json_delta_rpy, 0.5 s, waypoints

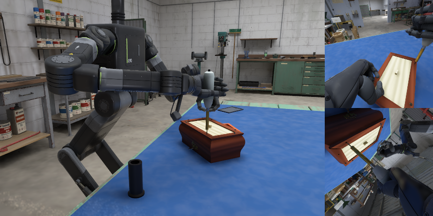R 535 -219 252, 93 36 -8, -37 91 -18, 0, tips 18 65 116, 21 78 126, 4 42 122, -12 59 120, -29 66 108. L 446 -50 132, 0 -51 -86, -100 -1 0, 2, tips 17 -34 107, 18 -59 108, 6 -43 74, -10 -40 66, -21 -39 59. Base. Camera 632 -1066 401, -35 91 -24, 93 36 -1

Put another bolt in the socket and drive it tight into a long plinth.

{"right": {"position": {"x": -0.2, "y": 0.1, "z": -3.2}, "rotation": {"roll": 0.5, "pitch": 0.7, "yaw": 0.1}, "thumb": {"thumb_x": 2.5, "thumb_y": 21.0, "thumb_z": -14.0}, "index": {"index_x": -0.3, "index_y": -5.1, "index_z": -0.1}, "middle": {"middle_x": 0.9, "middle_y": -6.5, "middle_z": -3.3}, "ring": {"ring_x": 0.1, "ring_y": 0.4, "ring_z": -0.2}, "little": {"little_x": 0.4, "little_y": -0.8, "little_z": 0.0}}, "left": {"position": {"x": -0.4, "y": -0.3, "z": 0.5}, "rotation": {"roll": -0.7, "pitch": -0.2, "yaw": -0.4}, "thumb": {"thumb_x": 0.0, "thumb_y": -0.1, "thumb_z": 0.0}, "index": {"index_x": -0.1, "index_y": 0.0, "index_z": -0.1}, "middle": {"middle_x": -0.2, "middle_y": 0.1, "middle_z": 0.2}, "ring": {"ring_x": 0.0, "ring_y": 0.0, "ring_z": 0.5}, "little": {"little_x": 0.3, "little_y": 0.1, "little_z": -0.7}}, "base": {"forward": -0.1, "left": -0.5, "turn_left": 0.0}}
